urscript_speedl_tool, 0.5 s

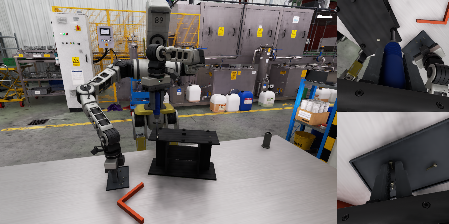R -232 555 652, 0 100 0, -5 0 100, 9. L -45 226 703, -1 100 2, -73 1 -69, 30. Base. Camera 570, 0 34 94, 100 -1 0

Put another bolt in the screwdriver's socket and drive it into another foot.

speedl(in_tool([0.000, 0.000, 0.002, 0.00, 0.00, -0.02]), a=5) # right
rq_move(254) # right
speedl(in_tool([0.000, 0.001, 0.002, 0.00, 0.00, 0.00]), a=5) # left
rq_move(254) # left
set_base([0.000, 0.000, 0.000])
